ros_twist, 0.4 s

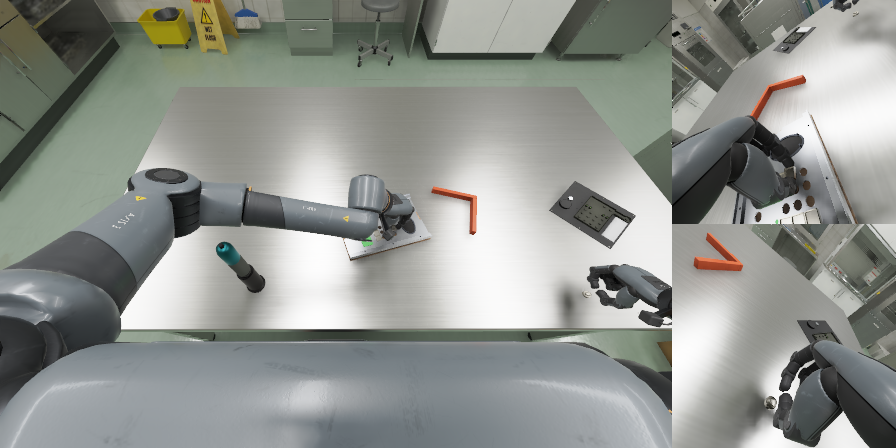R 285 -642 26, 1 -1 -100, 99 -13 1, 0, tips 18 38 106, 25 56 107, 6 44 71, -13 40 63. L 469 -162 29, -1 0 -100, -50 87 1, 2, tips 16 -33 123, 25 -60 125, 6 -44 67, -13 -42 60. Base. Head 0 60. Camera 117 0 646, 50 0 -87, 0 -100 0

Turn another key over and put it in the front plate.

right_twist: {linear: {x: -0.005, y: 0.004, z: -0.023}, angular: {x: 0.01, y: 0.00, z: -0.04}}
right_gripper: {position: 0.001}
right_thumb: {thumb_x: 0.000, thumb_y: 0.000, thumb_z: 0.000}
right_index: {index_x: 0.000, index_y: 0.000, index_z: 0.000}
right_middle: {middle_x: 0.000, middle_y: 0.000, middle_z: 0.000}
right_ring: {ring_x: 0.000, ring_y: 0.000, ring_z: 0.002}
left_twist: {linear: {x: 0.000, y: 0.000, z: 0.000}, angular: {x: 0.00, y: 0.00, z: 0.00}}
left_gripper: {position: 0.000}
left_thumb: {thumb_x: 0.000, thumb_y: 0.000, thumb_z: 0.000}
left_index: {index_x: 0.000, index_y: 0.000, index_z: 0.000}
left_middle: {middle_x: 0.000, middle_y: 0.000, middle_z: 0.000}
left_ring: {ring_x: 0.000, ring_y: 0.000, ring_z: 0.000}
cmd_vel: {linear: {x: 0.000, y: 0.000}, angular: {z: 0.000}}
head: {pan: 0.00, tilt: 0.00}
